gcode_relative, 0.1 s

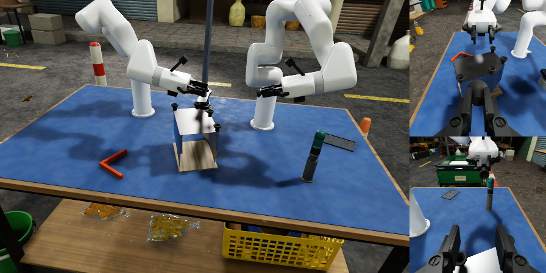R 396 43 312, -1 98 -20, 100 1 0, 46. L 413 297 334, -1 -96 -29, -100 0 0, 14. Camera 1356 196 705, -84 -11 -53, -15 99 4

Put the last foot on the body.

T1 G91 G1 X1.5 Y7.5 Z0.4 A3.7 B-0.2 C-0.1 S46.2
T2 G91 G1 X-2.5 Y-22.5 Z-2.9 A-3.1 B-0.1 C0.1 S0.0
